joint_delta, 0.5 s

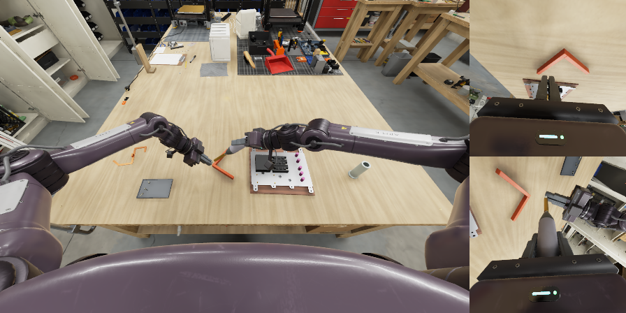R joints 85 52 -107 110 -16 0 131, 523 -15 228, 35 75 -56, -34 66 67, 36. L joints 66 46 -84 85 -57 12 36, 515 118 106, 0 -56 -83, 100 0 0, 3. Torso joints 767. Base. Head 0 55. Camera 129 0 706, 57 0 -82, 0 -100 0

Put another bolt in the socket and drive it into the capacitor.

R500501500501501501500464 L506496507515492492518497 B500500500
